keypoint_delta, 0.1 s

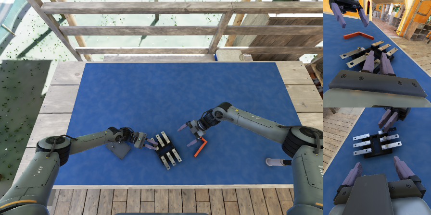R 141 795 126, -64 67 -38, -50 1 86, 94. L -40 835 77, 93 18 -32, -32 0 -95, 21. Base. Head 0 68. Camera 903, 0 93 37, 100 0 0

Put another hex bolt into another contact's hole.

R500500500 L500500500499500501499500501 B500500500
